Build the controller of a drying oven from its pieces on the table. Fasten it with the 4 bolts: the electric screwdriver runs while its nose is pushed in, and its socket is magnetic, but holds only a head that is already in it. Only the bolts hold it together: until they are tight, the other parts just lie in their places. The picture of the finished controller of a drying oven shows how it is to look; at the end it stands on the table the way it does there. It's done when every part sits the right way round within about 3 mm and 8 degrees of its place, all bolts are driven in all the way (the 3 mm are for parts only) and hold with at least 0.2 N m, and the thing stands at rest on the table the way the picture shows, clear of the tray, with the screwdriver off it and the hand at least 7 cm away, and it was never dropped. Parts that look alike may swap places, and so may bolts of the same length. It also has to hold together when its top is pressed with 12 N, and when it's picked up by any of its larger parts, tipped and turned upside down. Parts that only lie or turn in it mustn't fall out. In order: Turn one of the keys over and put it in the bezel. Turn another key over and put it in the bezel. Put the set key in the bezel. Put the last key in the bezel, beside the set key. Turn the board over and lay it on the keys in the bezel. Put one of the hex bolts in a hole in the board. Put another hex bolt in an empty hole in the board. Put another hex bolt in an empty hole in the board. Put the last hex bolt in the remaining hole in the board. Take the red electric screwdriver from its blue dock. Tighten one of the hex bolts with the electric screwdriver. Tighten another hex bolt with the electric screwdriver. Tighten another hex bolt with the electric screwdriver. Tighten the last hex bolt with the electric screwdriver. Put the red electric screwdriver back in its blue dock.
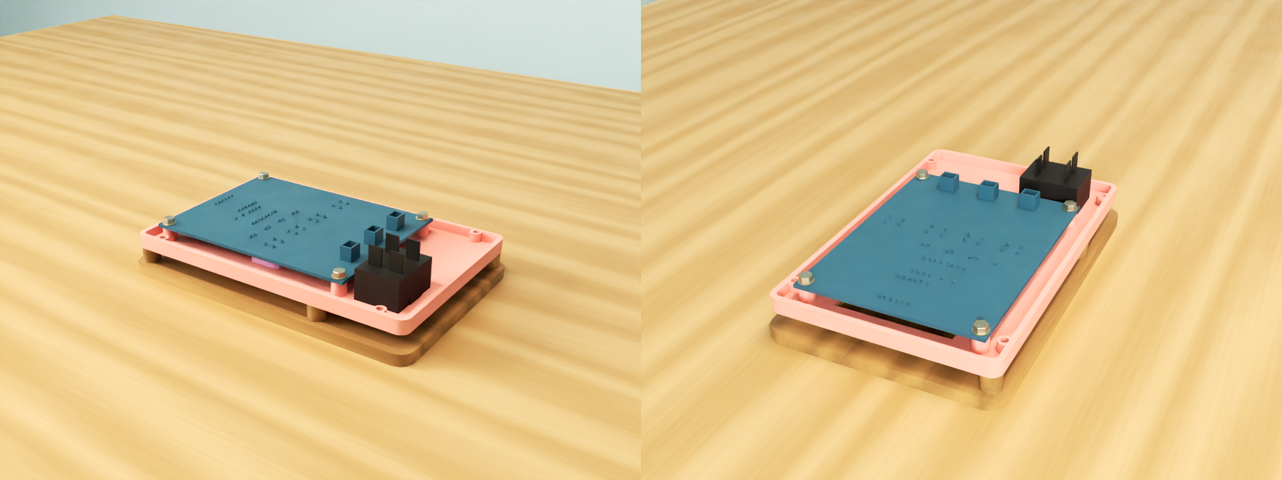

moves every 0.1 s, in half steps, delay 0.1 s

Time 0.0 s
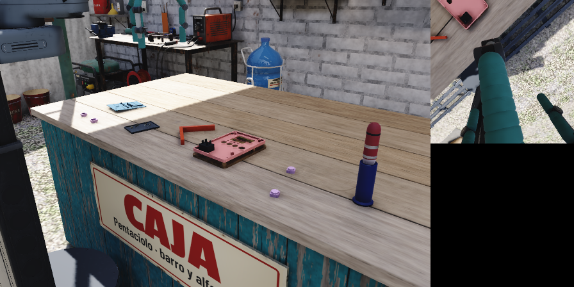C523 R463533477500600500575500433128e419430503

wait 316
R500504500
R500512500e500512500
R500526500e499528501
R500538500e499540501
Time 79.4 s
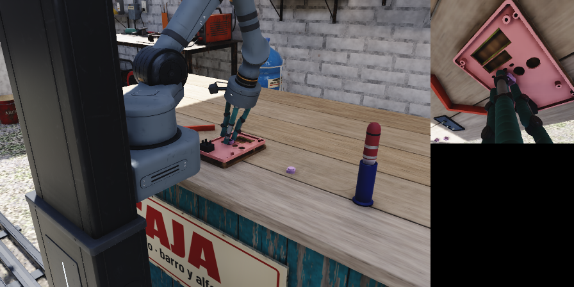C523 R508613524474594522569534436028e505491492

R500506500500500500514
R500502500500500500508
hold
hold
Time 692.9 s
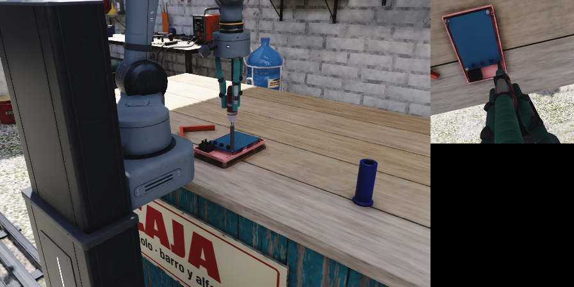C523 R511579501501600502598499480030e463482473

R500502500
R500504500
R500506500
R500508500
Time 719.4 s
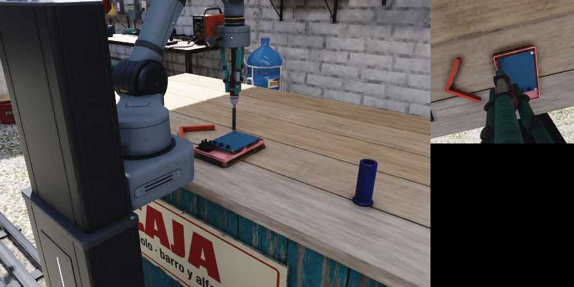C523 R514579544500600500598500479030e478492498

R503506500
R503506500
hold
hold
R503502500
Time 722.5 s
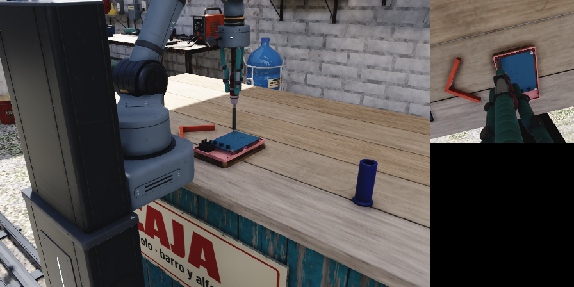C523 R514579544501600500598499479030e478492498

R500488500
R500486500
R503482503
R507482504
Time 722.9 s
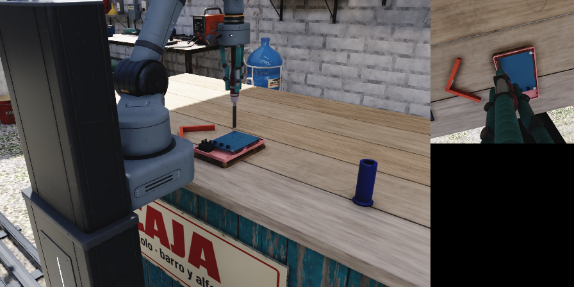C523 R514577544501600500598499479030e478492498

R508486503
R506490503
hold
hold
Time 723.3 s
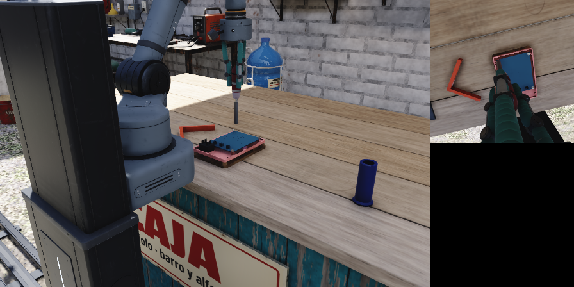C523 R516574545501600500598499479030e479492498

hold
hold
hold
hold
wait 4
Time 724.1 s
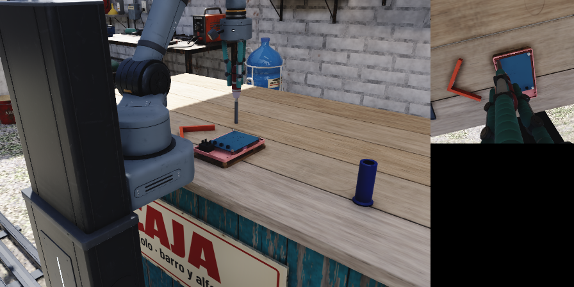C523 R516574545501600500598499479030e479492498

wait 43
R499500499
R497502497
R493506496
R489510497
R489510497
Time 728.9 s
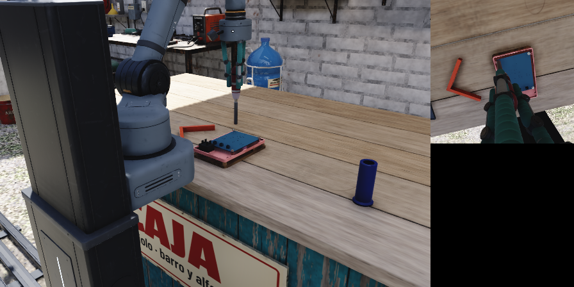C523 R515575544501600500598499479030e479492498

R489510497
R493508499
R497506497
hold
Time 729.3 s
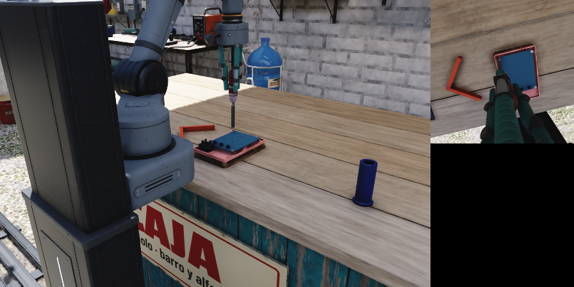C523 R513577544501600500598499479030e477492498

hold
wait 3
R500500500
hold
R499502501
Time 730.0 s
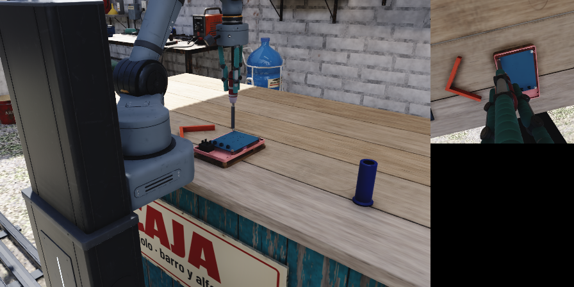C523 R513578544501600500598499479030e477492498

R499504501
R497504500
hold
R497502500
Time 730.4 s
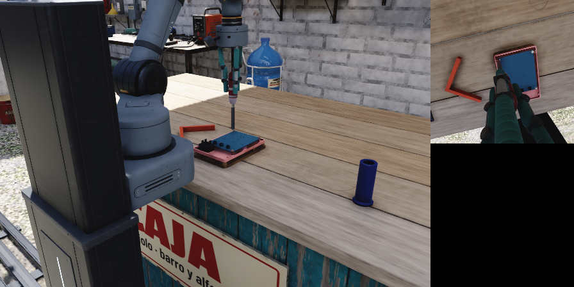C523 R513578544502600500598498479030e477492498

R499502501
R501502501
R503500500
R503500500
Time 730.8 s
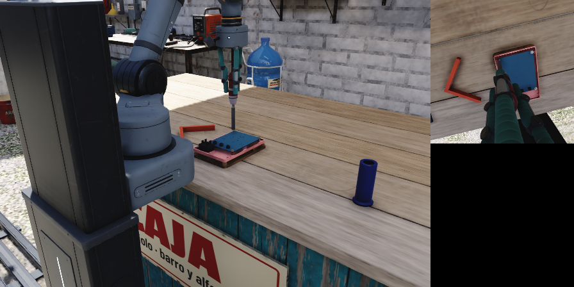C523 R513579544502600500598498479030e477492498

R503500500
R504500501
R504500501
hold
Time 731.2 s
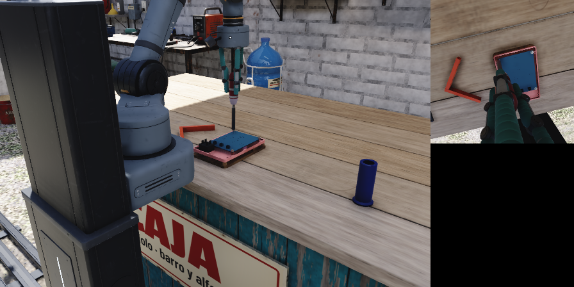C523 R514579544501600500598499479030e478492498

R503500500
R503502500
hold
R503504500
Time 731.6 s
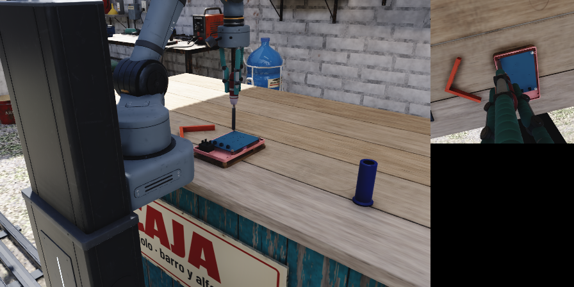C523 R514579544500600500598500479030e478492498

R504506501
R504508501
hold
R503506500
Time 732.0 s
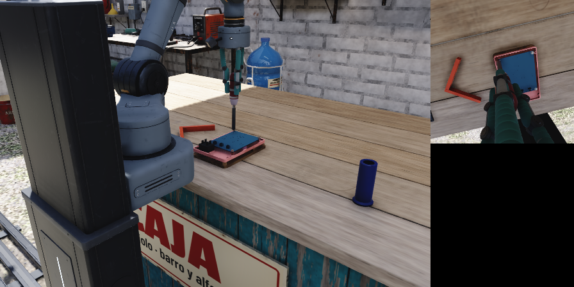C523 R514579544500600500598500479030e479493499

hold
R503504500
R504502501
R504500499
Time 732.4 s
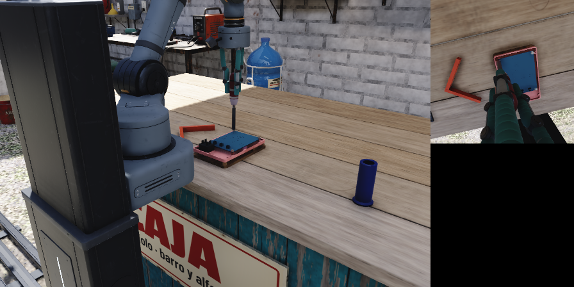C523 R514579544500600500598500479030e479493499

R504500499
R504498499
hold
hold
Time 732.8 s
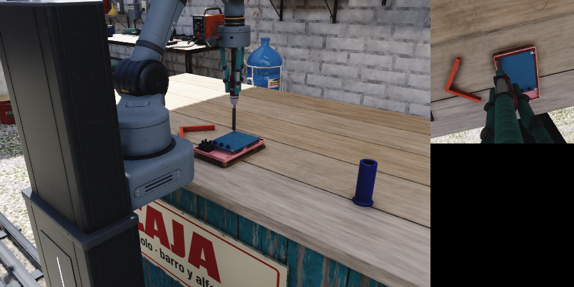C523 R514579544500600500598500479030e479492498

hold
hold
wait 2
R501498499
hold
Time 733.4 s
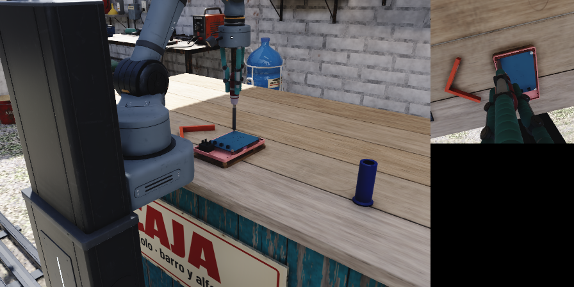C523 R514579544500600500598500479030e479492498

hold
hold
hold
hold
R499500501
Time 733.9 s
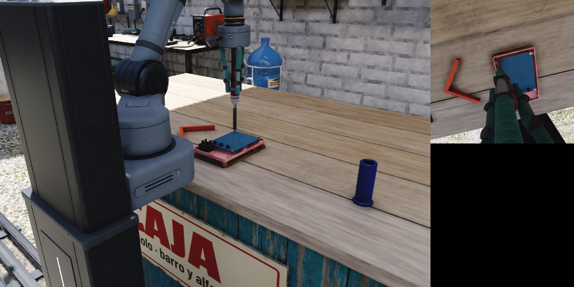C523 R515579544501600500598499479030e478492498

hold
R499502501
hold
hold
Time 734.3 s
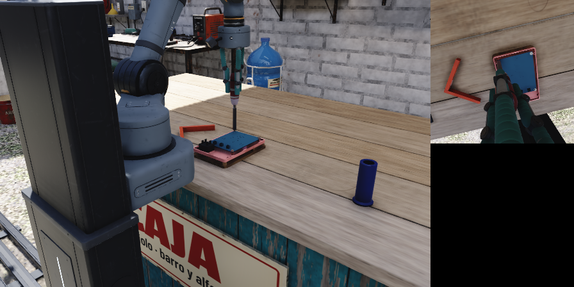C523 R514579544501600500598499479030e478492498

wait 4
R500502500
hold
R501504501
R501506501
R503506500
R501506499
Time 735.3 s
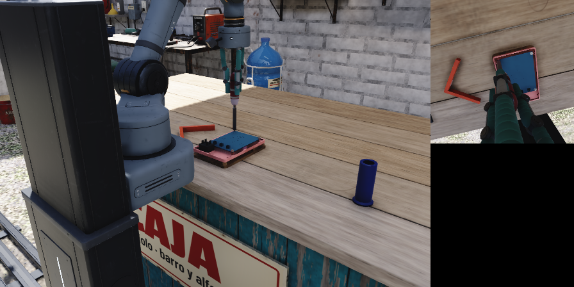C523 R514579544501600500598499479030e478492499

R501508499
R500508500
hold
R499508501
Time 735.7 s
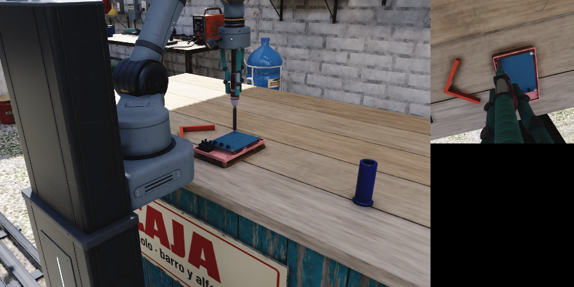C523 R515580544501600500598499479030e478492498

hold
hold
hold
R500508503
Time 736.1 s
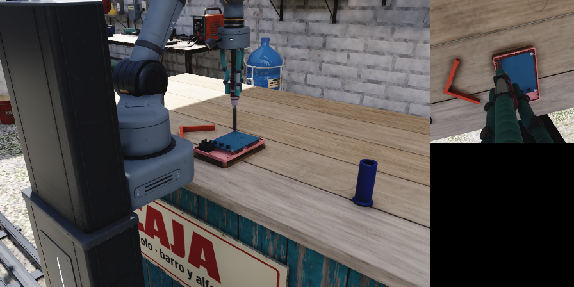C523 R514580544502600500598498479030e478492498

hold
hold
R500508500
hold
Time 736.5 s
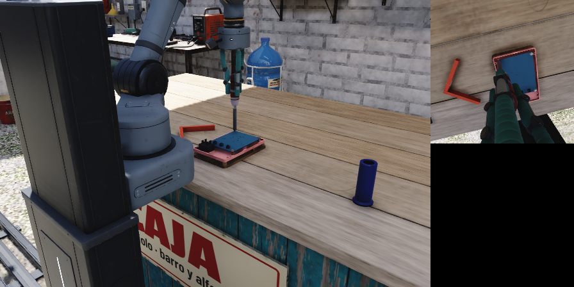C523 R515580544501600500598499479030e478493499

hold
hold
R499508501
hold
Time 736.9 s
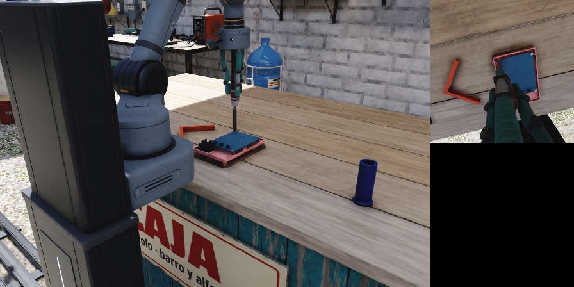C523 R515580544501600500598499479030e478493499

hold
hold
R500508500
hold
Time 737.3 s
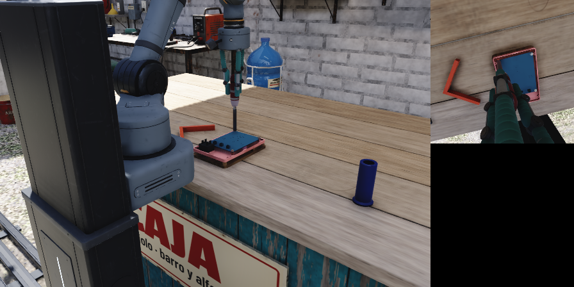C523 R514580544502600500598498479030e478493499

R500508500
hold
hold
hold
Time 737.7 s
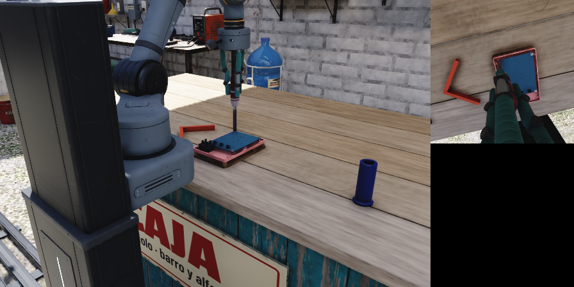C523 R515581544501600500598499479030e478493499

R500508500
hold
R499508501
R499508501
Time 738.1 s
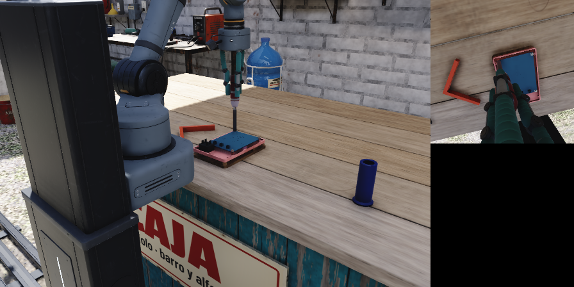C523 R515581544501600500598499479030e478493499

hold
hold
hold
hold
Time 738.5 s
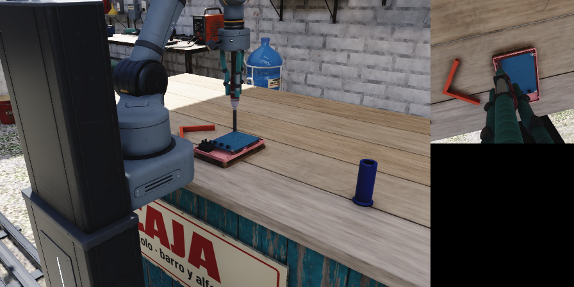C523 R515581544501600500598499479030e478493499

R500508500500500500500
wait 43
R500504500
R500502500
R499502493504500499500
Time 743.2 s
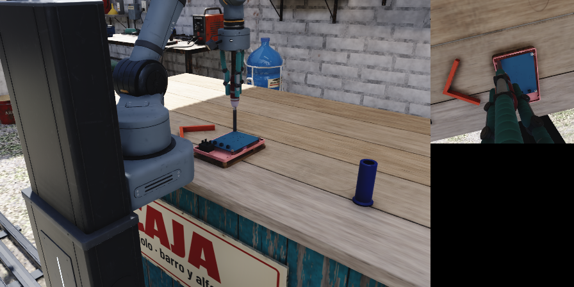C523 R515581544502600500598499479030e478493499

R497500483511500497500
R496498473517500497500
R493502467518500496500
R492504469517500497500
